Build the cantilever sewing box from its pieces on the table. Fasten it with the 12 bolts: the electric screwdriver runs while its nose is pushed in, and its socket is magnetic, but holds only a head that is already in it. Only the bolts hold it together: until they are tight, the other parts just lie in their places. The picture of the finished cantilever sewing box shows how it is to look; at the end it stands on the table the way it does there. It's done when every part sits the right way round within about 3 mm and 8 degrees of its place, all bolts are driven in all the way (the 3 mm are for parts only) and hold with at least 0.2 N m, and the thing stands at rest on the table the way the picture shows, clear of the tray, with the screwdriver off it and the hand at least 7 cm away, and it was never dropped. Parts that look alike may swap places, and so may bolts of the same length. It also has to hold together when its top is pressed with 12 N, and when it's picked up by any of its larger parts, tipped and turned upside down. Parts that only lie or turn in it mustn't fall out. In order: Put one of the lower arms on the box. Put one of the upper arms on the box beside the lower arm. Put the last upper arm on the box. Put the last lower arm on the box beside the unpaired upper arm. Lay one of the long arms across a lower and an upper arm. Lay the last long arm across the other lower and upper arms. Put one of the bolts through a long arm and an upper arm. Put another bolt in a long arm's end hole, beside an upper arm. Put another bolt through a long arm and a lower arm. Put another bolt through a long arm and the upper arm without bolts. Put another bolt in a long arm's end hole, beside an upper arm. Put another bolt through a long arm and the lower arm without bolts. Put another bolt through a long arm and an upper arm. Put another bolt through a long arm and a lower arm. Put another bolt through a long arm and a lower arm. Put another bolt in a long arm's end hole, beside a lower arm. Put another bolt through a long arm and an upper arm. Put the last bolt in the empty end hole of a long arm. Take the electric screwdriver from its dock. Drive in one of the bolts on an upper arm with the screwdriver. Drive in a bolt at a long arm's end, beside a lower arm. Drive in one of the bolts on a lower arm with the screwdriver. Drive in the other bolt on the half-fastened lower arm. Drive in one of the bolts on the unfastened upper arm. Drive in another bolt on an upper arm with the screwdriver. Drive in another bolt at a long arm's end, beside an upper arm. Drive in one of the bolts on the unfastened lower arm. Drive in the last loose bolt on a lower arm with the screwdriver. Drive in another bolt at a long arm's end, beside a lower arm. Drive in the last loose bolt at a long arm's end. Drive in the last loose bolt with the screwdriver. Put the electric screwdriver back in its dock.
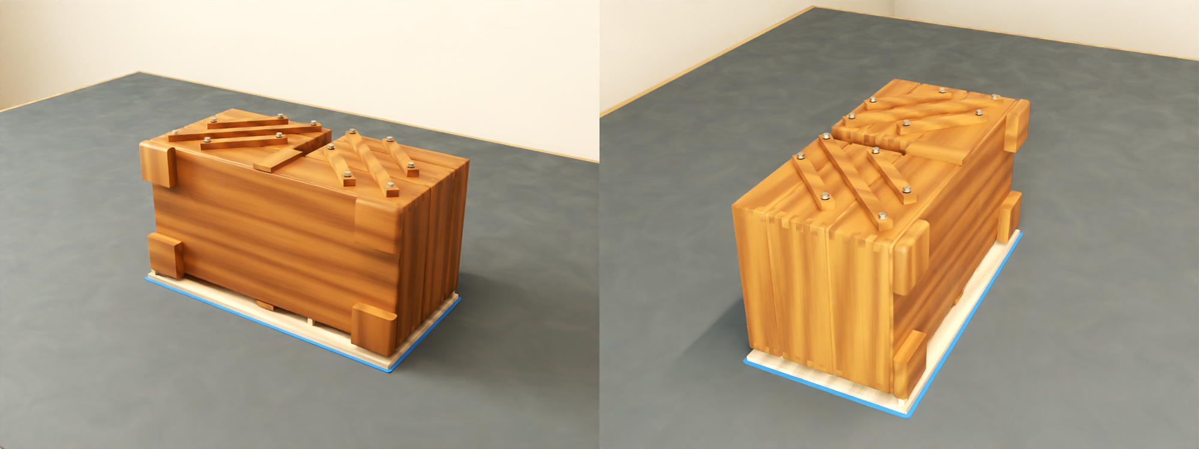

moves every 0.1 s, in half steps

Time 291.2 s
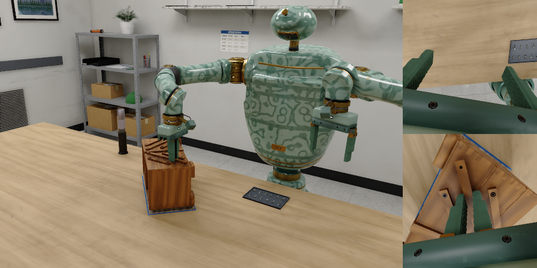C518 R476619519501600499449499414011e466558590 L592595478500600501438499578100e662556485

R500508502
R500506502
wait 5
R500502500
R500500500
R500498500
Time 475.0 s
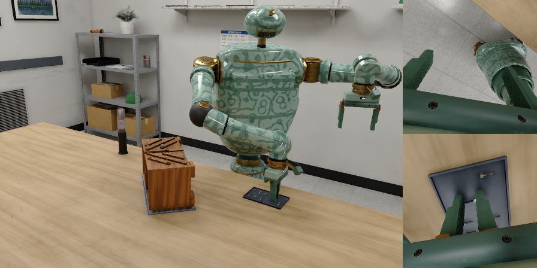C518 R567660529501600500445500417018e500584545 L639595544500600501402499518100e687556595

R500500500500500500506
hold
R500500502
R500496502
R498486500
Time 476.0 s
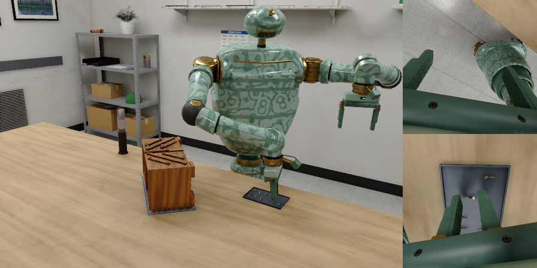C518 R567656528516599505470509405024e493583545 L639595544500600501402499518100e687556595

R500496498507450469500
R500496500507452469500
R500496500506452468500
R498496500505450470500
R498494500505450470500
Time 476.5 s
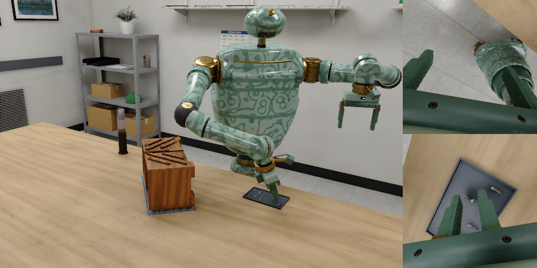C518 R567655527536590522519516403024e486586547 L639595544500600501402499518100e687556595

R498494500507452471500
R498496501507452469500
R497496503506450468503
R497496503505450470500
R497496503505450470497
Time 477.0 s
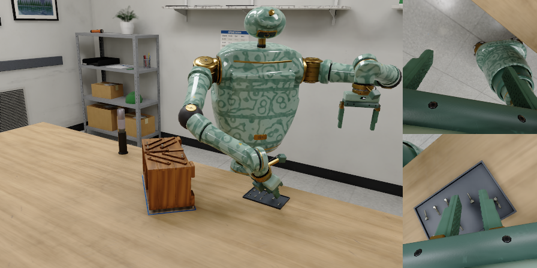C518 R566654527544577546563510423027e490588547 L639595544500600501402500518100e687556595

R499500506505454472500
R499504506504458474500
R499504504502468482500
R500500502502480490500
R498500501501490496500
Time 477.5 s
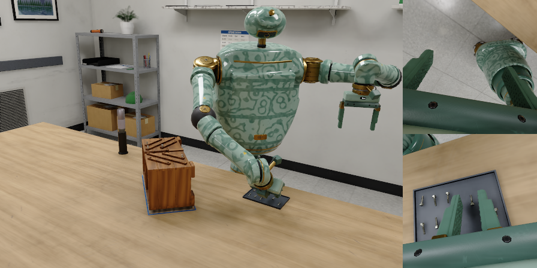C518 R566654528541568561583500444024e501588546 L639595544500600501402500518100e687556595

hold
R500500502
R500500502500500500503
hold
R500498500500500500497
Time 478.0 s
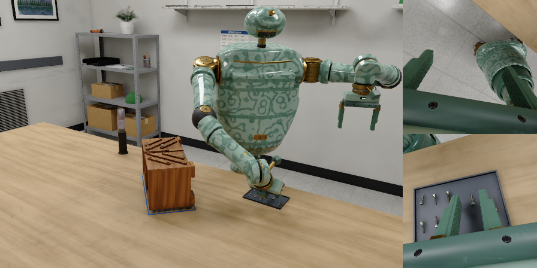C518 R566655528541568561583499445027e502588546 L639595544500600501402499518100e687556595

hold
hold
R500500502
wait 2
R500498500500500500503
hold
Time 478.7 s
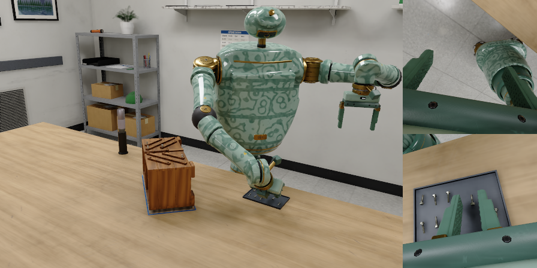C518 R566655528541568561583499445027e502588546 L639595544500600501402499518100e687556595

R500500502500500500497
R500500502
hold
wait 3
R500498500500500500503
hold
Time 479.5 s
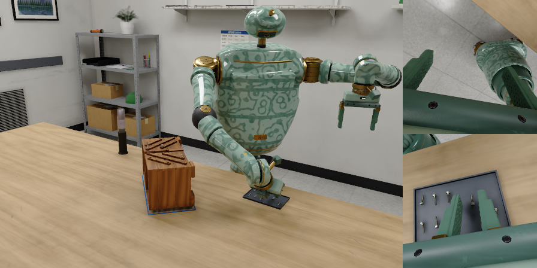C518 R566655528541568561583499445027e502588546 L639595544500600501402499518100e687556595

R500500502500500500497
R500500502
hold
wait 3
R500498500500500500503
hold
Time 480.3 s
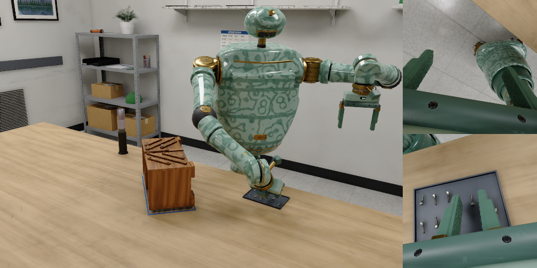C518 R566655528541568561583499445027e502588546 L639595544500600501402499518100e687556595

R500500502500500500497
R500500502
R500500502500500500497
R500498500
hold
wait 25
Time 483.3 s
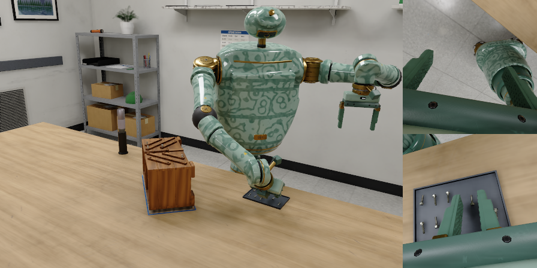C518 R566655528541568561583500445023e502588546 L639595544500600501402499518100e687556595

R500502502500502500489
R501510502500504500500
R503516503498506500500
R501516502
R500512502
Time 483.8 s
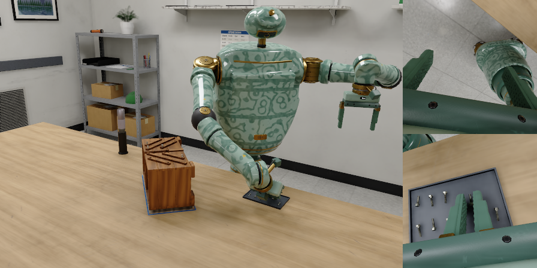C518 R566657528543568559581499442012e502590547 L639595544500600501402499518100e687556595

hold
hold
R500502502500500500489
hold
R500502500
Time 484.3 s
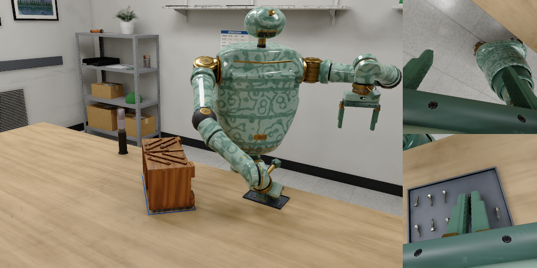C518 R566658529543568560581499442006e502590547 L639595544500600501402500518100e687556595

hold
hold
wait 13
R498488501
R496470501500502502500
R484448498503510513500
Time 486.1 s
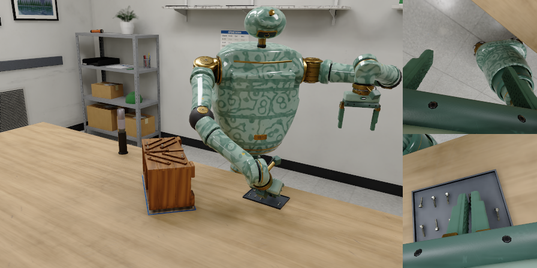C518 R566654528543568559581501441006e499589547 L639595544500600501402499518100e687556595

R466432494507522530500
R451424490511530542500
R443424490512532546500
R441422490513534548500
R441420488513534550500
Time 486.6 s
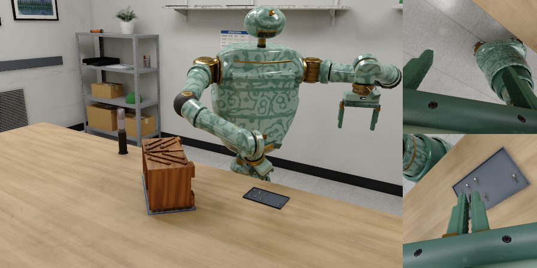C518 R552634526530578555554534423006e486575543 L639595544500600501402499518100e687556595

R441418488513534550500
R441420490511534550500
R440420492511534548500
R442420492511534548500
R440420492509534549500
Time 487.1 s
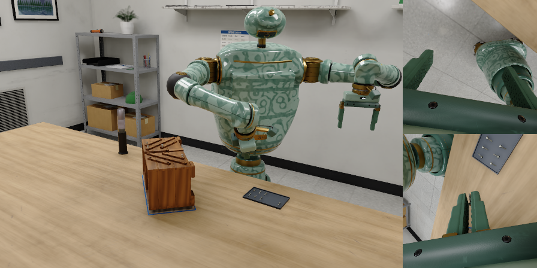C518 R537613523513582556507556417006e480558542 L639595544500600501402499518100e687556595

R439422489506534551500
R435434488502536550500
R430452485499538549500
R424476484493538548500
R418494482491538547500
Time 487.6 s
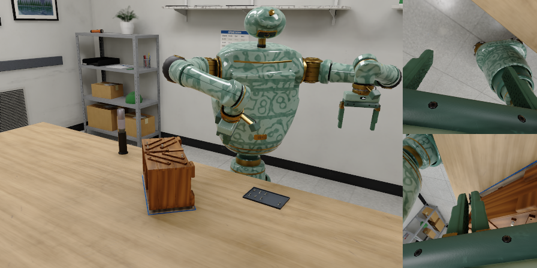C518 R519601520495584553456546423006e476544544 L639595544500600501402499518100e687556595

R412510481489536547500e475494510
R407520478487536546500
R404526479487538546500
R406526480487538546500
R416526482488534542500
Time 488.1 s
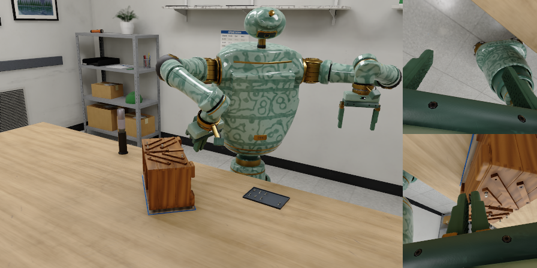C518 R495607514477584549419512442006e470544547 L639595544500600501402500518100e687556595

R428528483489528536500
R451530490494518525500
R478530497497508512500
R494520501
R500508500
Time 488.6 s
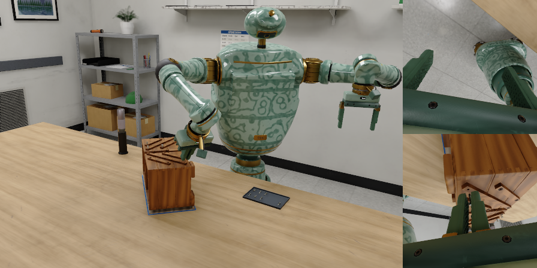C518 R486613512471582549413497451006e470547546 L639595544500600501402499518100e687556595

hold
hold
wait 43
R500502502
R500506502
R498506500
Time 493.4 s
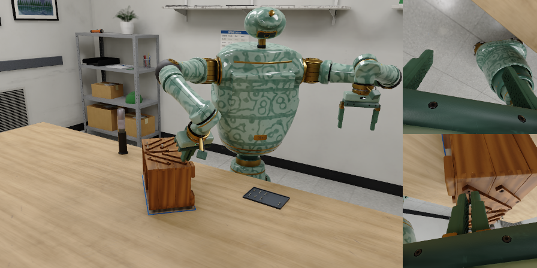C518 R486614513471582549413498451006e470548546 L639595544500600501402499518100e687556595

R498504500
R500504502
R501504502
R500504502
R500506502
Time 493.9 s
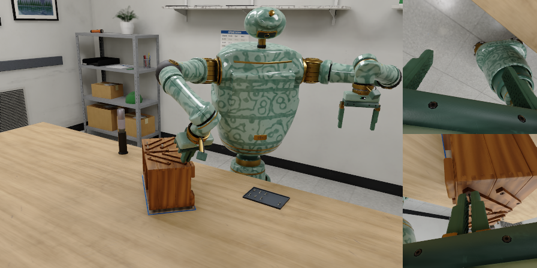C518 R486615512471582549413498451006e470549546 L639595544500600501402499518100e687556595

R500506500
hold
hold
hold
hold
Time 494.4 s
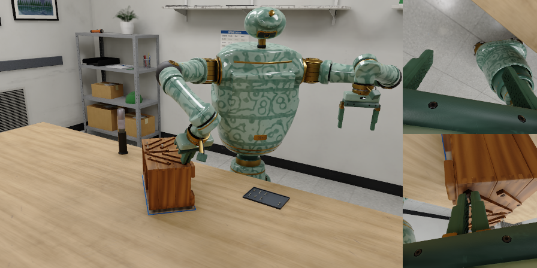C518 R486616512471582549413498451006e470549546 L639595544500600501402499518100e687556595

hold
hold
hold
hold
hold
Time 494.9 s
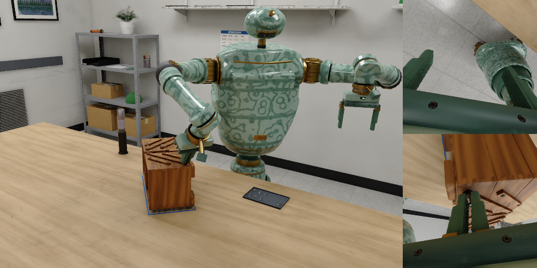C518 R486616512471582549413498451006e470549546 L639595544500600501402499518100e687556595

hold
hold
hold
hold
hold
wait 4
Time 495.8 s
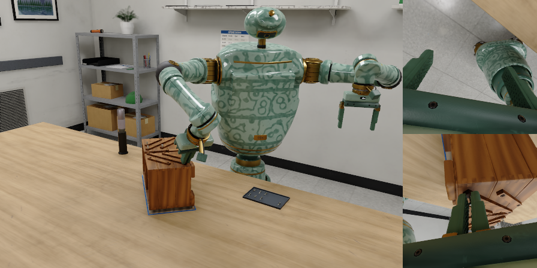C518 R486616512471582549413498451006e470549546 L639595544500600501402499518100e687556595

hold
hold
hold
hold
hold
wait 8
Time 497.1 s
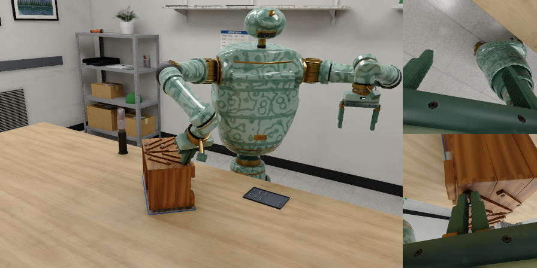C518 R486616512471582549413498451006e470549546 L639595544500600501402499518100e687556595

hold
hold
hold
hold
hold
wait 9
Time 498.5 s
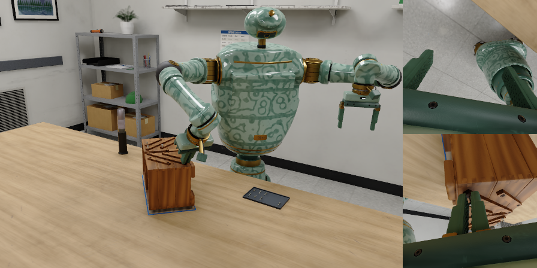C518 R486616512471582549413498451006e470549546 L639595544500600501402499518100e687556595

hold
hold
hold
hold
hold
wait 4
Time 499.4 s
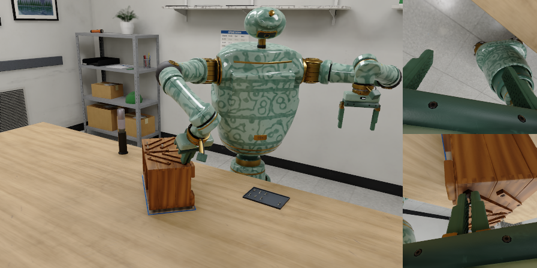C518 R486616512471582549413498451006e470549546 L639595544500600501402499518100e687556595

hold
hold
hold
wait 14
R500500502
R500502502
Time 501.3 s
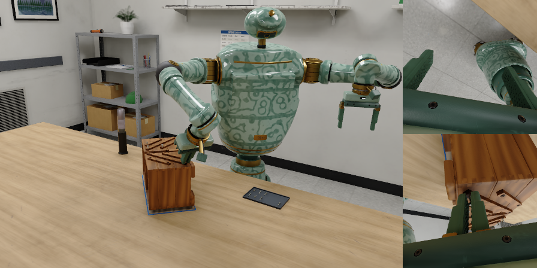C518 R486616512471582549413498451006e470549546 L639595544500600501402499518100e687556595

R500504502
hold
R500502502500500500514
R500500502500500500508
hold
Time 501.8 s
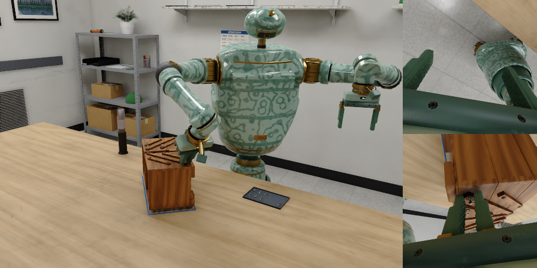C518 R486617513471582549413498451014e470550546 L639595544500600501402499518100e687556595

hold
R500494498
R504478493
R516464494501496494500
R537458501506484483500
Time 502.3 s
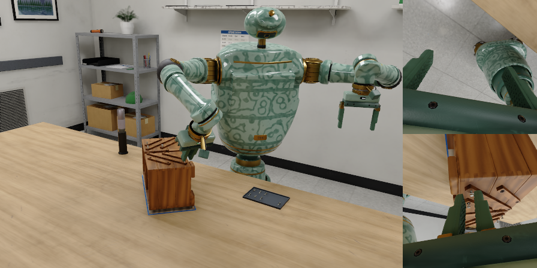C518 R489612511472583549414501449014e471547546 L639595544500600501402500518100e687556595

R555460511511472472503
R565466520513466462500
R570472525514464458496
R572474527514464458500
R570476527514464458500
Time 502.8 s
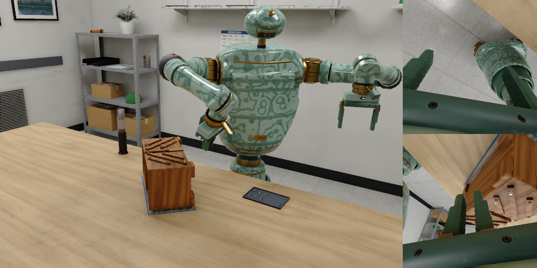C518 R506604517485584552441534427013e473543545 L639595544500600501402500518100e687556595

R568482527514464458500
R564494526514462458500
R560506523513462456500
R555522521511464455503
R547542518506466456500
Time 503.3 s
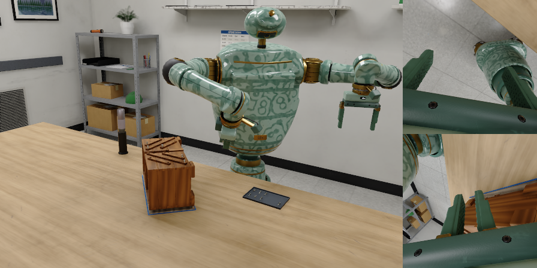C518 R522606523499581558487557419016e476547544 L639595544500600501402499518100e687556595

R543558517503466455500
R541564516499466454500
R539566516497466452500
R538566513495466452500
R538566513495466453503
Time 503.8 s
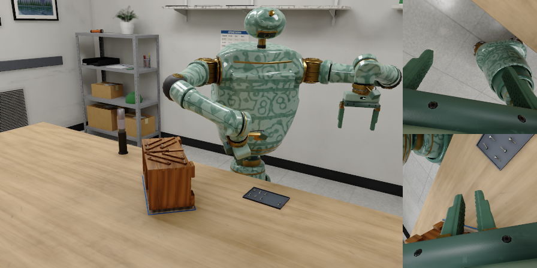C518 R533623526514580559537551422017e476560543 L639595544500600501402500518100e687556595

R540566514495468453500
R542566514493468453500
R542566514493468453500
R541564516493468453500
R539562516493466453500
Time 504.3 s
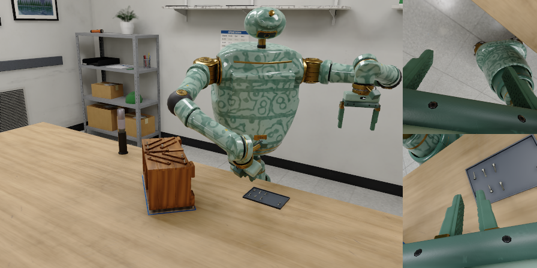C518 R544640530529574561575522438019e480574544 L639595544500600501402500518100e687556595

R538560513494468457503
R534558512495472462500
R526550510495480470500
R513540505497490485500
R503526503499496496500
